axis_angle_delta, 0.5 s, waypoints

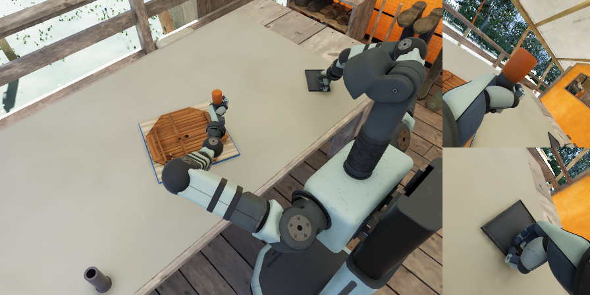R 475 -522 1, -6 5 -100, 76 -65 -7, 3, tips 15 28 91, 15 50 91, 5 37 62, -8 34 56. L 550 -18 201, 6 -100 4, -100 -6 0, 0, tips 30 -53 86, 17 -31 58, 4 -30 57, -8 -29 51. Base. Camera -74 531 994, 48 -39 -79, -66 -75 -4

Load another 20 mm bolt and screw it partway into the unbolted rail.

right position: 0.0 -0.1 0.0; rotation: -0.23 0.63 -0.74 0.1; gripper: 0.0; thumb: 0.0 0.8 0.0; index: 0.1 -0.6 0.1; middle: 0.0 0.0 0.0; ring: 0.0 0.0 0.0
left position: 0.0 0.0 0.1; rotation: 0.98 -0.07 0.18 0.2; gripper: 0.1; thumb: -0.1 -0.2 -0.1; index: 0.1 -0.8 -1.1; middle: 0.0 -0.9 -0.9; ring: -0.1 -1.0 -0.6
base: 0.0 0.0 0.0
